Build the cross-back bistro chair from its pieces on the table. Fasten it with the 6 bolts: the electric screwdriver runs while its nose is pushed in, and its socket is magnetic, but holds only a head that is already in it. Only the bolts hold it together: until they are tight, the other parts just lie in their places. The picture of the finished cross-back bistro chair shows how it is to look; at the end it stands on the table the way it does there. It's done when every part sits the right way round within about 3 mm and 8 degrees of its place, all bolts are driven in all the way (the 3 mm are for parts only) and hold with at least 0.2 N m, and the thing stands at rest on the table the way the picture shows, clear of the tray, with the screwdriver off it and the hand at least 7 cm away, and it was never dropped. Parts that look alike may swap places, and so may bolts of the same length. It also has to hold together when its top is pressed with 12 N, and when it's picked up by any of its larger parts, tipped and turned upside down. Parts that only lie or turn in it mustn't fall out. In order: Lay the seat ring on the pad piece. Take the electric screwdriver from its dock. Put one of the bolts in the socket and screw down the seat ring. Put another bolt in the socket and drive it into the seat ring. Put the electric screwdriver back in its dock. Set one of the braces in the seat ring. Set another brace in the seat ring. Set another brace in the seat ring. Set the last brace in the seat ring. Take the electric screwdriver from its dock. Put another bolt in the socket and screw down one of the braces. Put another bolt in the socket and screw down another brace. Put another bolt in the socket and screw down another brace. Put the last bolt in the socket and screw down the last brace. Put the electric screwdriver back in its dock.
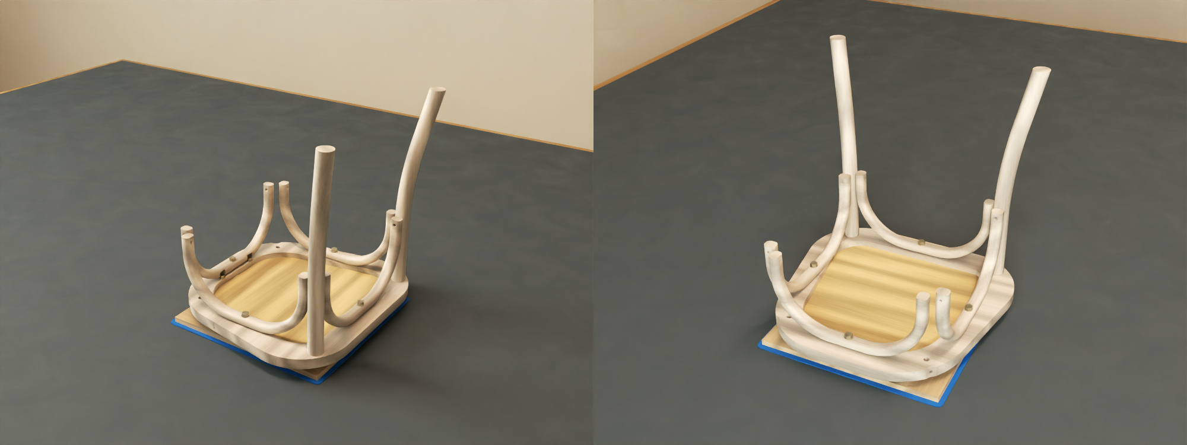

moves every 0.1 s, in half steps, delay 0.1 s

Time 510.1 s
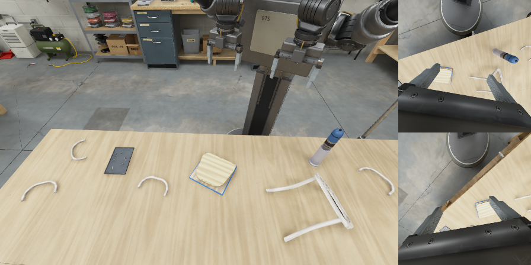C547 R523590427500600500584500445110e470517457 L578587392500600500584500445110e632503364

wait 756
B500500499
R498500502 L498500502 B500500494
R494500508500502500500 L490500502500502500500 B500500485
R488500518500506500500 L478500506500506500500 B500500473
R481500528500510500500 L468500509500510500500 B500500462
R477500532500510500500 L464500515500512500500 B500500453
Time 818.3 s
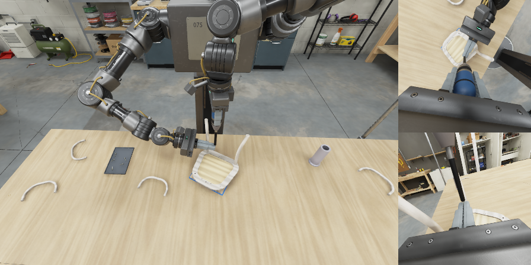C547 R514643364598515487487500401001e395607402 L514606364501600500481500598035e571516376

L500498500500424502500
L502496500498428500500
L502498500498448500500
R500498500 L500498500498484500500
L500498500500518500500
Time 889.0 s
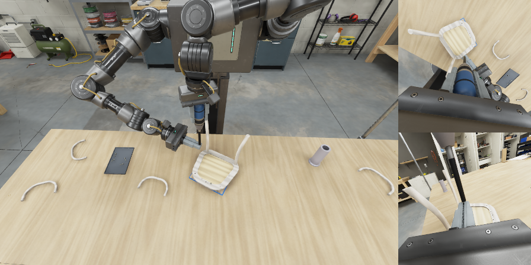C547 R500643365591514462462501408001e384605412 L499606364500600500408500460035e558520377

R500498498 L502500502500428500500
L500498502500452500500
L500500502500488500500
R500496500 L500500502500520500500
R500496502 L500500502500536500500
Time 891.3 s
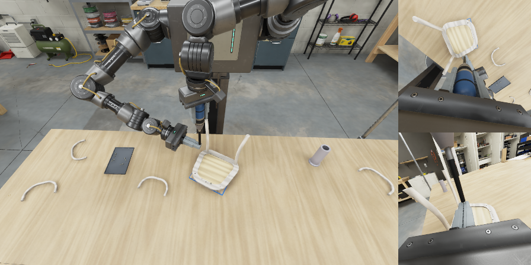C547 R500643365591514462462501408000e384605412 L499605365500600500411500454035e558518378

hold
hold
hold
hold
hold
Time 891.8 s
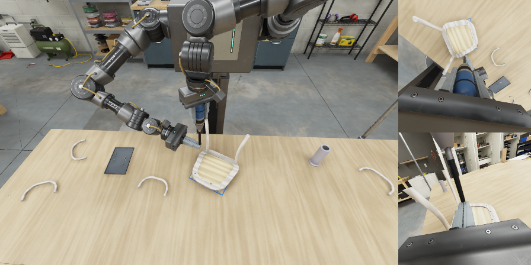C547 R500643365591514462462501408000e383605412 L499605365500600500412500453035e558518378

R500498500
R500502502
R502504500498500496500
R502510500496500494500
R502512498494500488500
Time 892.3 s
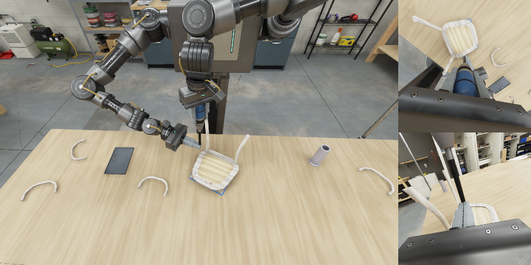C547 R500643365592512462462501408000e384607413 L499606365500600500412500453035e557518378

R504514496492500482500
R506510494490500478500
R508508494490500478500
R506506494492500480500
R504504496494500484500
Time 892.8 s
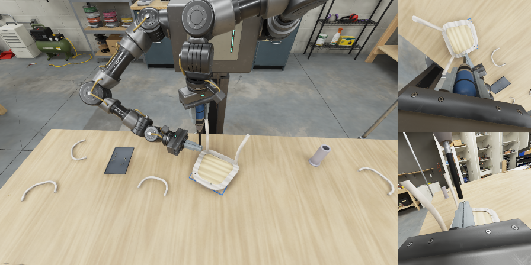C547 R501646363592495462462501408000e389616415 L499606365500600500412500453035e557518378

R504504498496500490500
R502502500
hold
hold
hold
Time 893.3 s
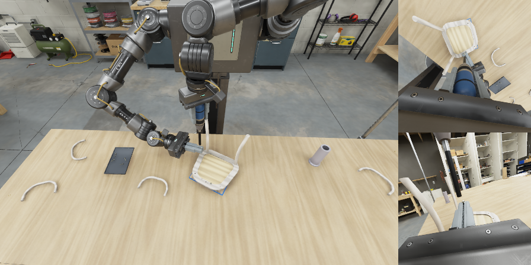C547 R502646363592489462462501407002e391618416 L499606365500600500412500453035e557518378

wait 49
R500498502
R496492506502500498500
R494488510
R494488510502500496500
R496488508
R498486506
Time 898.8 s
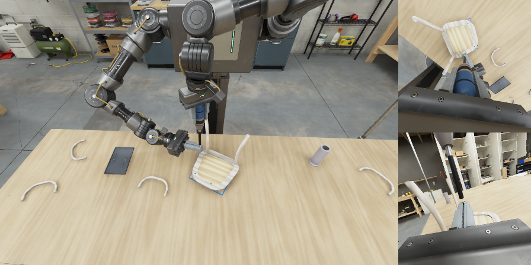C547 R501644364592488462462503407002e389617417 L499606365500600500412500453035e557518378

R500486502
R502492498
R504494498
R506496498
R506498498504500504500
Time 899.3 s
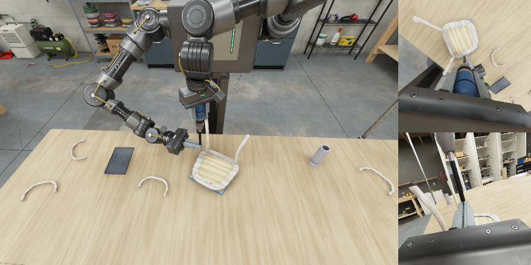C547 R501643364592488462462503408001e389617417 L499606364501600500412501453035e557518378

R502498498508500516500
R498500500511500528500e476450478
R496500502513500532500
R496500502511500526500 L498500502502510504500
R496498502506500516500 L500500502502528504500
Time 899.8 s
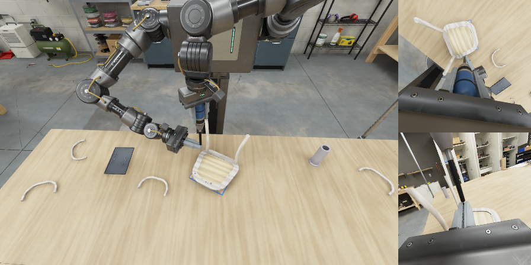C547 R501643364592508462461504408002e384607413 L499606365502600499411501454035e556517379

R498498502 L500500502502548504500
L500500502502564502500
L498498500500572500500
L498498500500576500500
L498500500500578502500e494480512
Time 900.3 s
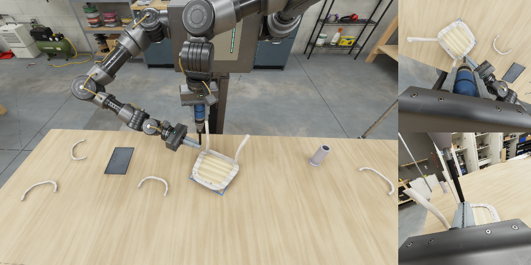C547 R500643365592513462461503408001e384606412 L499606365500600500400500498035e556515380

L500500502500578502500
L500500502500574502500
L500500502498570500500
L500502500500552500500
L502502500500516500500
